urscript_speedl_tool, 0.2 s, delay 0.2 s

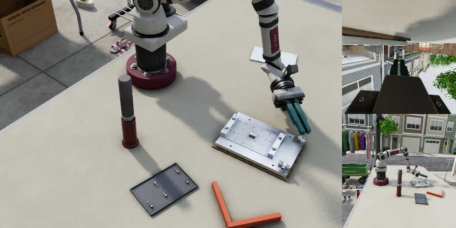R 372 754 736, 20 14 -97, 98 -5 19, 6. Camera 821, 1 69 72, 100 -1 0

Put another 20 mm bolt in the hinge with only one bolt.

speedl(in_tool([0.016, -0.001, 0.000, 0.00, 0.00, 0.00]), a=5)
rq_move(255)
